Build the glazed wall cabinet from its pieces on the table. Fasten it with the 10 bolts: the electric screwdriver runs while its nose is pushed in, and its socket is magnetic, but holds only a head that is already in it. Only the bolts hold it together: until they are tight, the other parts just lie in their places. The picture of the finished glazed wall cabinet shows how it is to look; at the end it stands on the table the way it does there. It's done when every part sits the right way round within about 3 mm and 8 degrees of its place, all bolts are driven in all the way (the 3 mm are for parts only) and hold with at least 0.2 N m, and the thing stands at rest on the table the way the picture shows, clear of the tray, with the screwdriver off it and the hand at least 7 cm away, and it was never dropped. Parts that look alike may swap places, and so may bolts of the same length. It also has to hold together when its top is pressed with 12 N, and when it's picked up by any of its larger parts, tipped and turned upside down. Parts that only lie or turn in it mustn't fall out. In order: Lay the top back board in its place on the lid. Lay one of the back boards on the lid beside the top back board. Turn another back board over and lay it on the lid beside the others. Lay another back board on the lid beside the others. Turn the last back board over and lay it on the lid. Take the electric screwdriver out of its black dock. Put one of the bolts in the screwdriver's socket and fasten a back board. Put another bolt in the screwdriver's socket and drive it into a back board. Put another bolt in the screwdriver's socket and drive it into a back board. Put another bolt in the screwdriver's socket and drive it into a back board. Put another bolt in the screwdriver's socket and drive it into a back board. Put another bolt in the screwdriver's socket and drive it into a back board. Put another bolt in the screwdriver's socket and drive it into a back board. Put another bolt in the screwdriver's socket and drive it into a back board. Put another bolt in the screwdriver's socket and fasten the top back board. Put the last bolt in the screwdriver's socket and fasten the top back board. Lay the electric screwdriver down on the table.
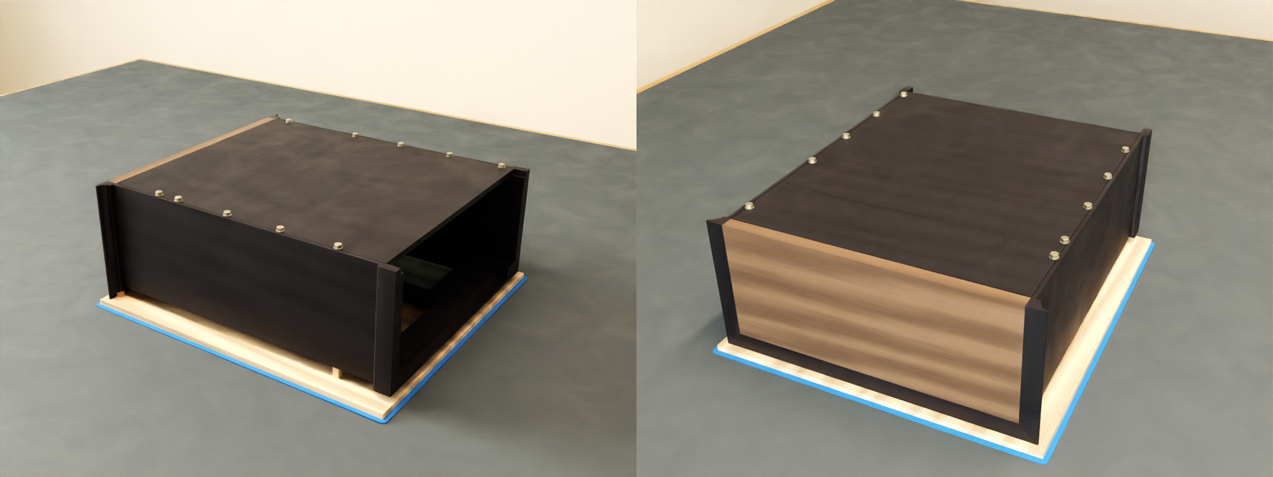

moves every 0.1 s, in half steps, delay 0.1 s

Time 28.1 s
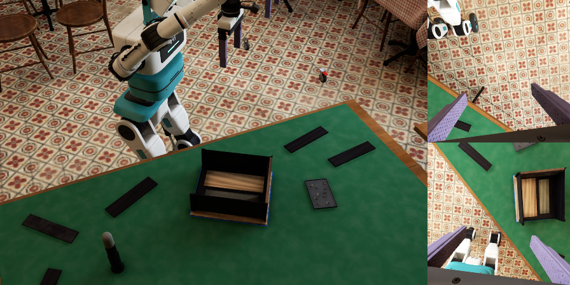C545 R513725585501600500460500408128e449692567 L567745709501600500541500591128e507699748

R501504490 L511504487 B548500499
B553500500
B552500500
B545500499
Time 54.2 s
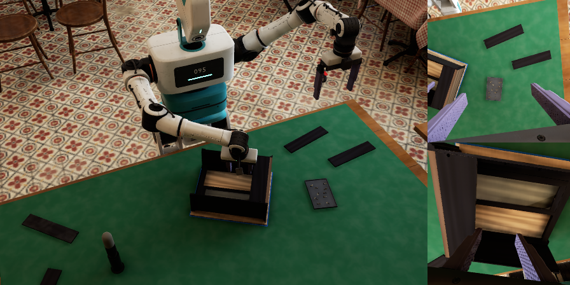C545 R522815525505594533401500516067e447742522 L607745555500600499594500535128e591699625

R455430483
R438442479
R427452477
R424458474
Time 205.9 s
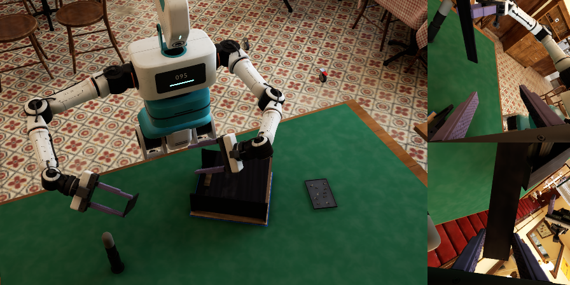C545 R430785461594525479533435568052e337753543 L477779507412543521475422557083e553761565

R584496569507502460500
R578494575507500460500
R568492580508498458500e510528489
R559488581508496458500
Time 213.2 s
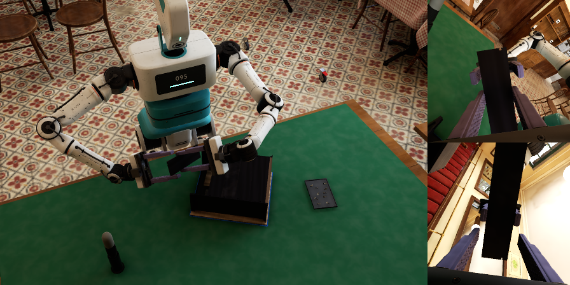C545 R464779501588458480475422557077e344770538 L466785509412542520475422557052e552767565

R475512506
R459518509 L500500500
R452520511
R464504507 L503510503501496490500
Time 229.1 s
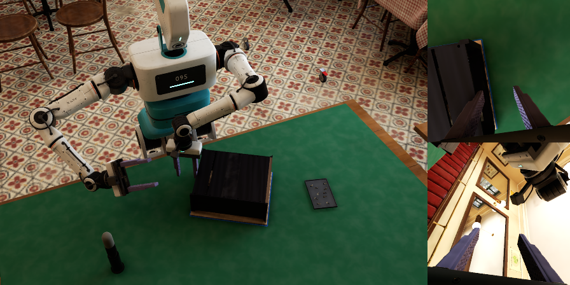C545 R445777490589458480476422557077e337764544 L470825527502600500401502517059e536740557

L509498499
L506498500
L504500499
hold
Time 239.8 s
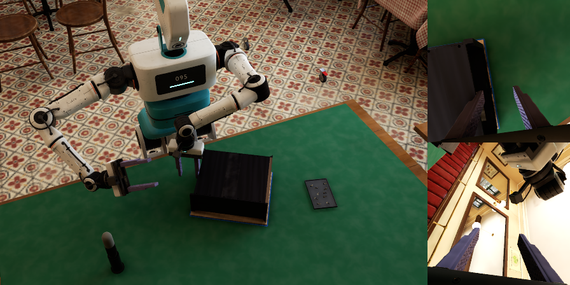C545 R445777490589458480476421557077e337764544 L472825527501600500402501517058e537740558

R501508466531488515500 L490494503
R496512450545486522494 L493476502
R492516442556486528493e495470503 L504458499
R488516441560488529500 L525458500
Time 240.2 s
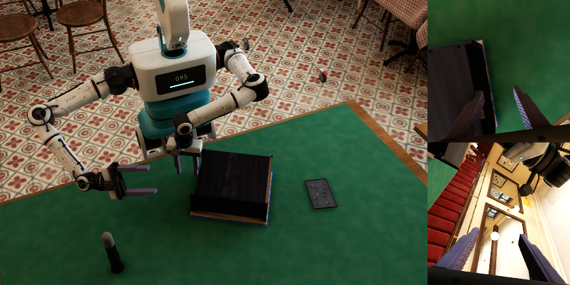C545 R444779481595476479483407532080e337761544 L471821527502600500401502517059e536739557

R485514444560494529500 L542472502
R481514445560498529495 L556480502
R474512445560502529500 L572480505
R471512448560506529500e513472481 L585480510
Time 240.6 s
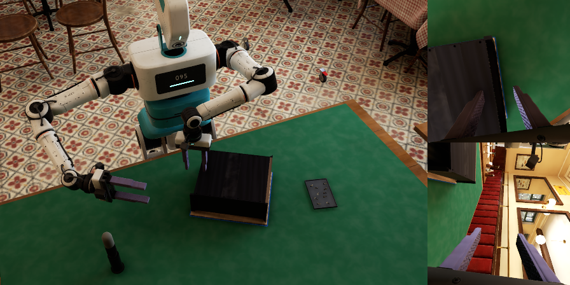C545 R440782468598507480504401487071e337755544 L481815527502600500401502517059e544734561

R465514448564512530500 L595480511
R459516448567516533496 L600478511
R454520449566522535500e531462464 L600478511
R452518450564526535500 L598474510e560500560
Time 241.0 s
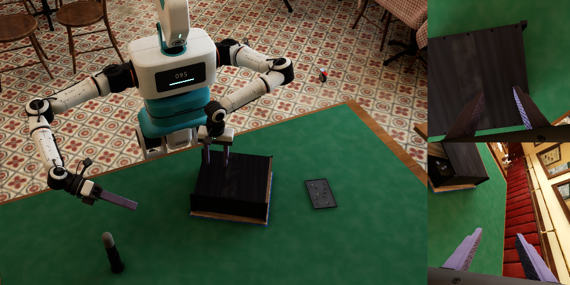C545 R432785456590539482522422441067e341749538 L502810530501600500401502517059e561732571

R447516452562532536500e548454459 L598476510
R441518455559536537497 L599478508e548506563
R435506455553540537500 L604476506
R434514463550542538500 L606480506
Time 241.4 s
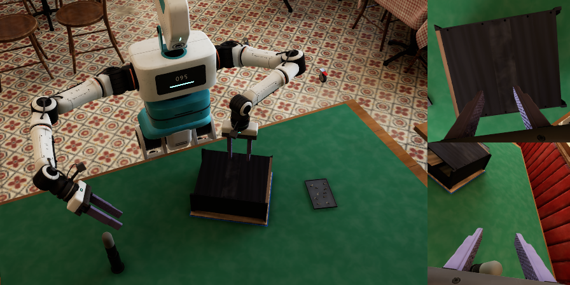C545 R419788446572568487518463409064e351740529 L525804532501600500401501517059e573732585

R436516472544544538500 L603484508
R443516481536542536500e559486469 L599480506
R462520487527532526500 L595474505e521498545
R482528492518520517503e530510481 L594474504
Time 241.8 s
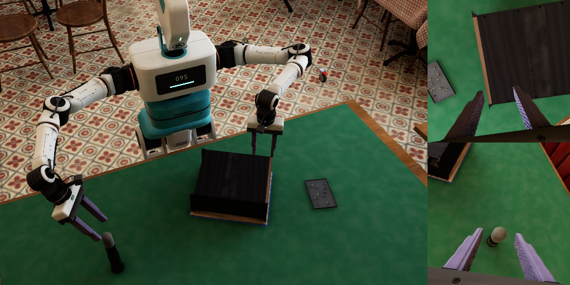C545 R406791440547588492492495400064e365733521 L547800533501600500401501517059e582734598

R500538494508510509500 L595480507
R510542495 L596486509
R511526498500500500495 L598484510
L599480508
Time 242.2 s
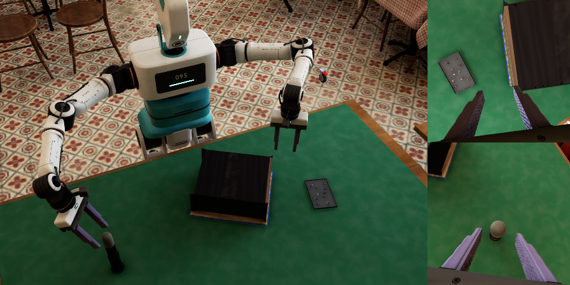C545 R406798438542591494486500401067e369736518 L569796535501600500401501517059e585733607

L599478506
L598476504
L593478506
L580482508
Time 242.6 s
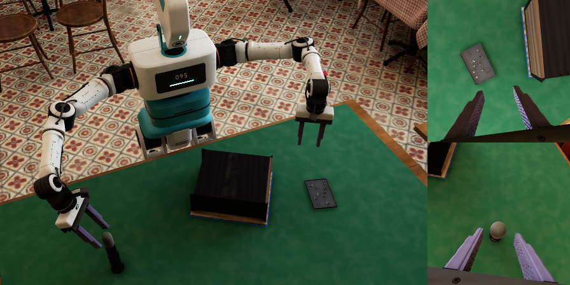C545 R406798438542591494486500401062e369736517 L591791536501600500401501517059e587734610

L557486507
L535492503
L515496501
hold
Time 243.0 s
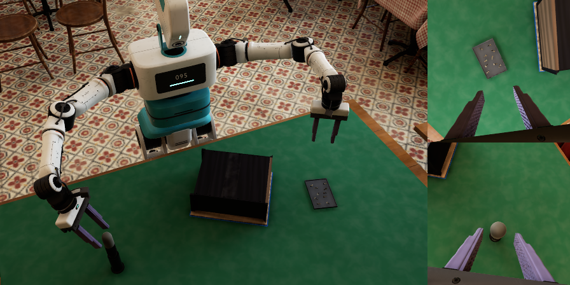C545 R406798438542591494486500401062e369736517 L602788538501600500401501517059e587734610

L500500500
hold
hold
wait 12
R504512499
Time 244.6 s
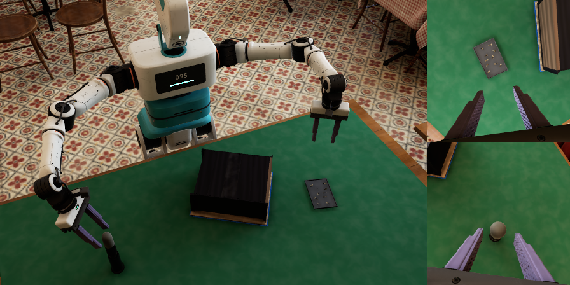C545 R406798438542591494486500401062e369736517 L602788538502600500401502517059e587734610

R513532498
R522544499
R523544500
R520536498
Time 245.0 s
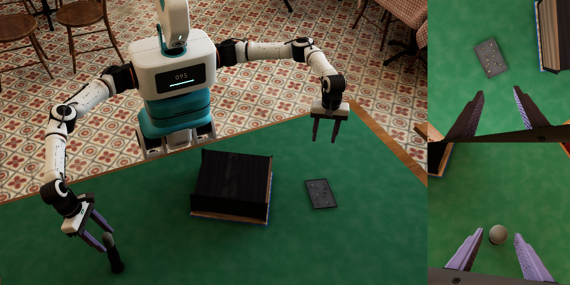C545 R410805438542591494486500401062e370739517 L602788538502600500401502517059e587734610

R515528499
R510518501
hold
hold
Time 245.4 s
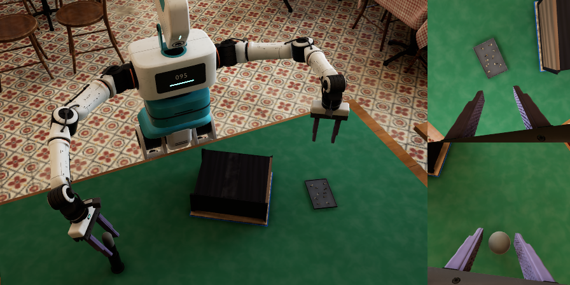C545 R413811438542591494486500401062e371741516 L602788538502600500401502517059e587734610

R500500500500500500460
R500500500500500500460
R500500500500500500460
hold
R500500500500500500460
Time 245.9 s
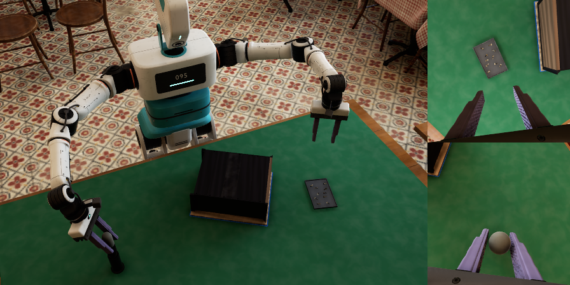C545 R412811438542591494486500401033e371741516 L602788538502600500401502517059e587734610

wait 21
R500496500
R500486500
R500472500
R500456500
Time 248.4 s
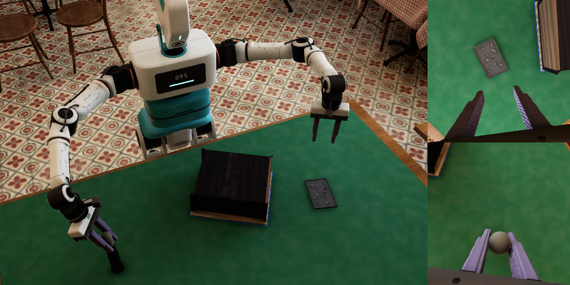C545 R412809438542591494486500401034e371741516 L602788538502600501401502517059e587734610

R500442500
R501434498
R498430499
R497430501
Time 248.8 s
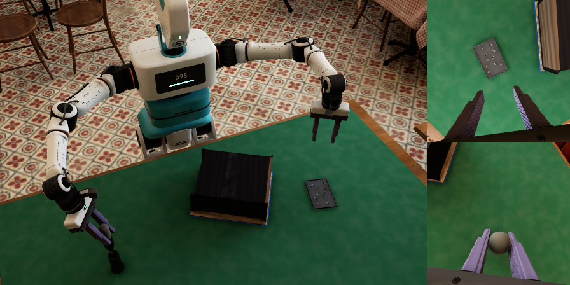C545 R412797438542591494486500401034e372736516 L602788538502600500401502517059e587734610

R499432502
R502436501
R502434507
R501426517
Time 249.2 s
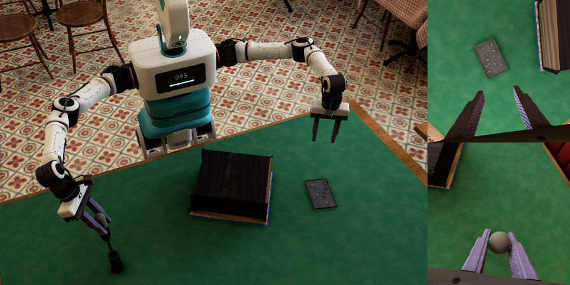C545 R412782438542591494486500401034e374731517 L602788538502600500401502517059e587734610

R498430531
R495446545
R492466554e440474539
R491482556
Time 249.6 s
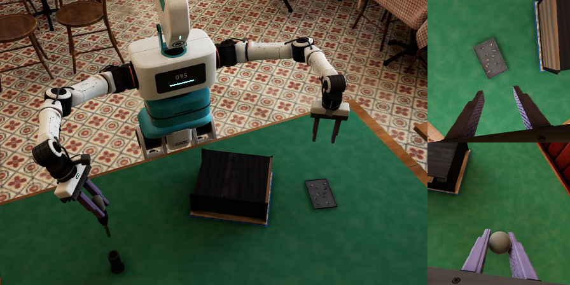C545 R412769446542591493486499401034e369724521 L602788538502600500401502517059e587734610

R496492543
hold
R501498503
R502498501
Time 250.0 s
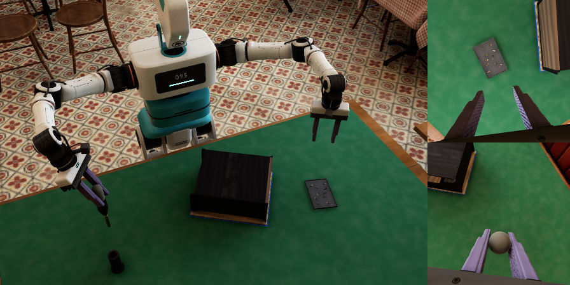C545 R411768453542591494486500401034e359722528 L602788538502600500401502517059e587734610

hold
hold
B493500500
B481500501
R501496504 L500496506 B467500501
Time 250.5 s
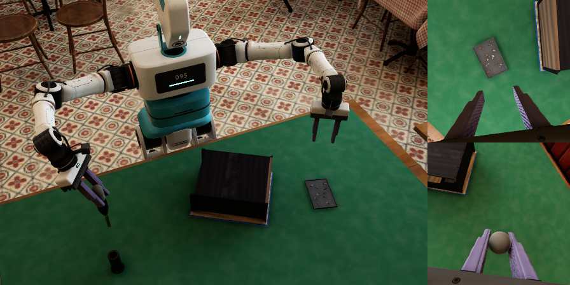C545 R411768454542591494486500401034e359722528 L602788538502600501401502517059e586734611

B456500502
R501494503 L501498504 B447500502
R502496501498498499500 L501500503 B442500502
B441500502
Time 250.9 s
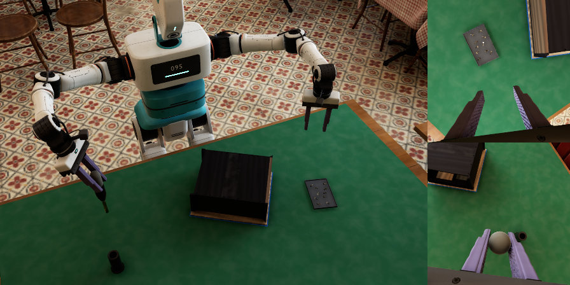C545 R405768471542591494486500401034e353722545 L596788557502600501401502516059e580734629

B444500502
L500500500 B451500502
B461500502
B473500502
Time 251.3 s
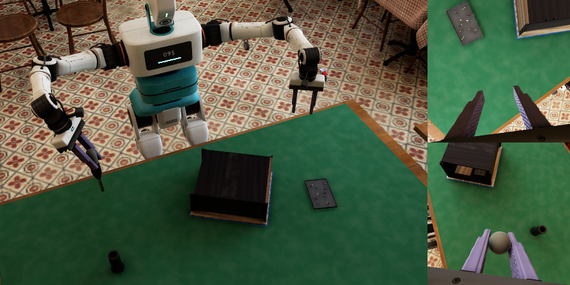C545 R397768494542590494488499401034e345722567 L587788582502600500401502516059e571734653

R499500497 L499502496 B486500501
B497500503
R508500494 L505502504502498501500 B502500511
R527498494501496503500 L514502522500496500500 B502500522
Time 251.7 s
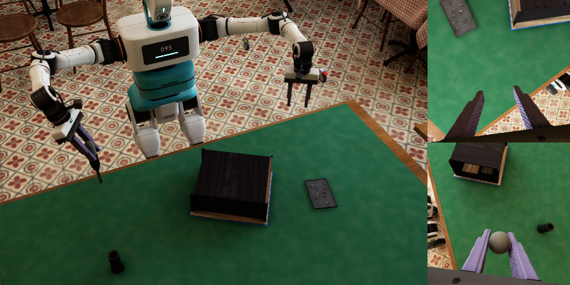C545 R395768501542590494488499401034e342722574 L584788589502600500401502515059e568734661

R544496494501492503500 L522500541499492502500 B500500533
R554496495500492500500 L523500550499490502500 B500500544
R554498495498492499500 L519500551500490500500 B500500553
R550498496498492499500 L516500548500492500500 B500500560
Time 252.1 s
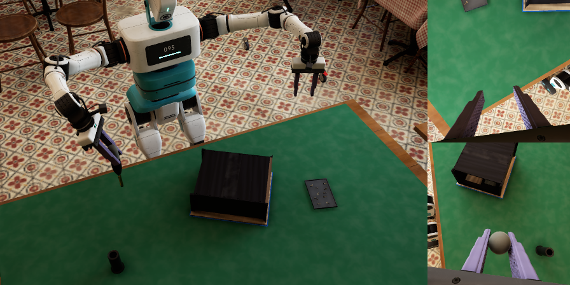C545 R420768496542591501503500400034e360721562 L595788611502600501400502500059e569735680

R544496500500492500500 L512500544500494500500 B500500566
R537498504500494500500 L508500539500494500500 B501500571
R530498506498496499500 L504500531500494500500 B501500574
R523498506498496499500 L500500523 B501500576
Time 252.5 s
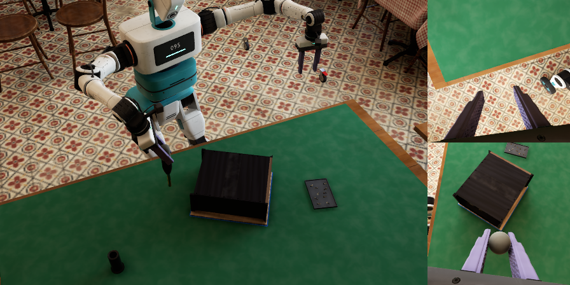C545 R465768498540591512529500404034e392721548 L604788655502600501403502474059e563737715

R515496505 L499500516502498501500 B501500576
L499500508 B501500575
R496498499 L499500497 B501500571
R487498495500502500500 L499500489500502500500 B501500566
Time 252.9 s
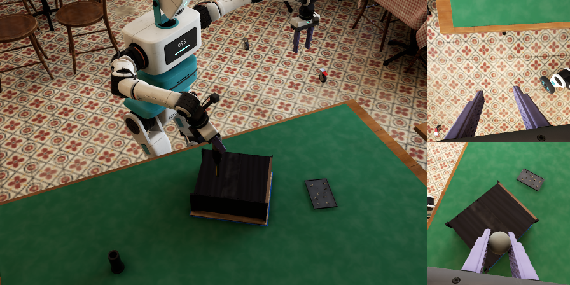C545 R508768512536591522552500415034e425721542 L602788698501600502413502451059e547738746

R480498489500504500500 L505500480500504500500 B501500559
R474498483500506500500 L507500473500504500500 B501500551
R469496479501506498500 L510498465500506500500 B501500543
R463496477501506498500 L514498458500508500500 B500500533
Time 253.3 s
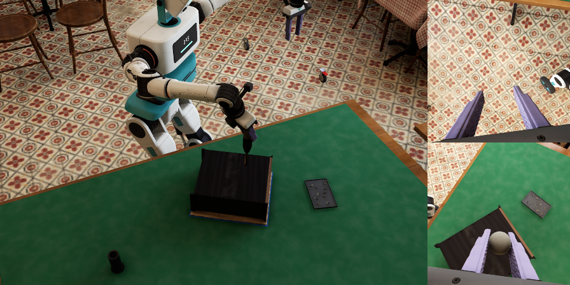C545 R533768525532591527565500424034e445721540 L595788725501600502422502437059e533737763

R458498473500508500500 L515500455500508500500 B500500522
R454498467500510500500 L517500451500508500500 B500500511
R454498467502508501500 L519498450500508500500 B505500503
R459498471502506501500 L515498455500508500500 B517500499
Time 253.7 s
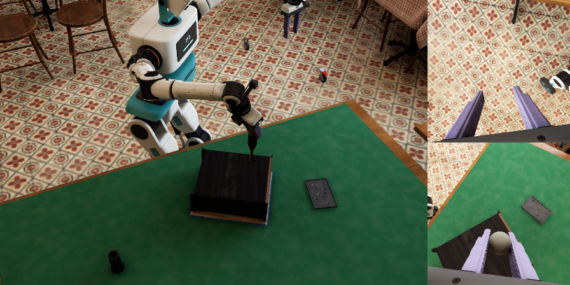C545 R535768527532591527566499425034e445722538 L595788727501600501423501436059e531735763

R475500481500506500500 L513502468500506500500 B533500499
R492502491 L510506482500504500500 B546500499
R501502498 B553500499
R498500499 L503500497 B553500499
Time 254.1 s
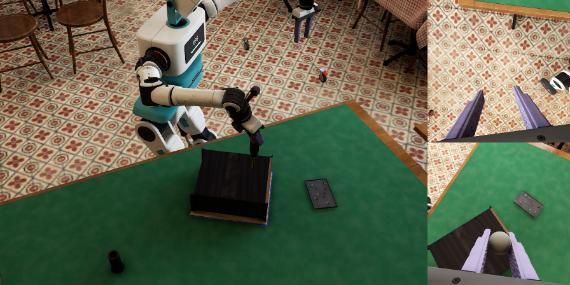C545 R539768517534590526562499422034e450723531 L609788714501600501420502440059e546735753

B547500499
L497498501 B536500499
B521500499
B507500498
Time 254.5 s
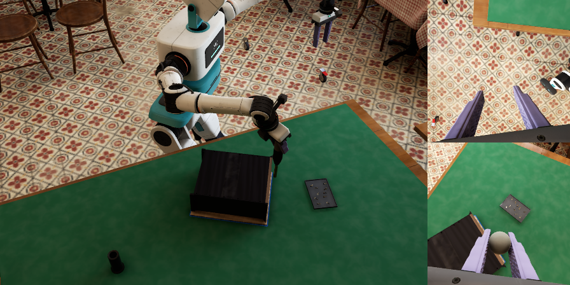C545 R559768509533591526562500422034e469723523 L630788705500600501420501440059e566734744

R490492499500502500500 L497496497 B501500492
R480494491500504500500 L502498482501504498500 B502500482
R467500478500506500500 L511502461500508500500 B507500470
R457502473501508498500e456504493 L514500448500508500500 B511499459
